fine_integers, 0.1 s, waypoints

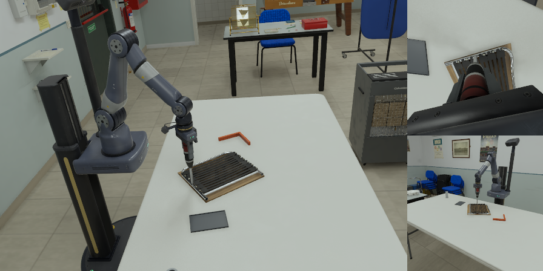R 416 -116 179, 0 0 -100, -58 81 0, 37. Base. Camera 680 -1421 986, -13 87 -48, 99 9 -10
41598,-11555,17942,9557,-29877,0,3727,0,0,0

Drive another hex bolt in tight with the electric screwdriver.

41630,-11513,17760,9721,-29819,15,38,-48,6,0
